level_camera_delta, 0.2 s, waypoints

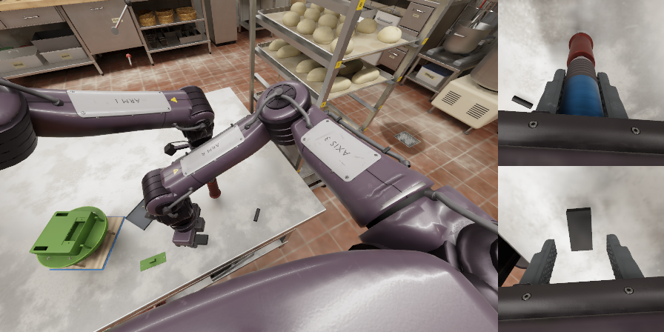R -172 615 181, 0 100 0, 3 0 100, 56. L -137 526 366, -1 100 0, -20 0 98, 34. Base. Head -18 53. Camera 677, 0 80 60, 100 0 0

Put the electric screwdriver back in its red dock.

R500500500500500500500 L501501500500500500466 B500500500
